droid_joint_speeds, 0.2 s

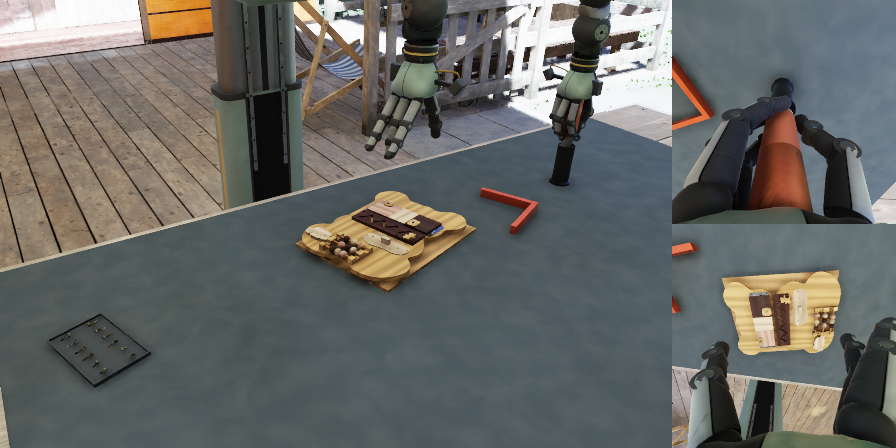R joints 101 1 -117 86 -66 12 -112, 519 25 227, 2 -4 -100, 29 -96 4, 126, tips 0 -76 145, 23 100 131, 0 74 147, -23 101 131. L joints 91 66 -122 82 -60 4 17, 483 522 130, -1 0 -100, 0 100 0, 28, tips 0 19 144, 23 -2 145, 0 -26 147, -23 -3 145. Torso joints 841. Base. Camera 1329 -639 644, -74 45 -50, 52 85 0

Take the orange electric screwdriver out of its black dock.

[0.00, 0.00, 0.00, 0.00, 0.00, 0.00, 0.00, 0.00, 0.000, 0.000, 0.000, 0.000, 0.000, 0.000, 0.000, 0.000, 0.000, 0.000, 0.000, 0.000, 0.19, 0.12, 0.08, 0.13, -0.25, -0.02, -0.02, 0.90, 0.000, 0.000, 0.000, 0.000, 0.000, 0.000, 0.000, 0.000, 0.000, 0.000, 0.000, 0.000, 0.001, 0.000, 0.000, 0.00]
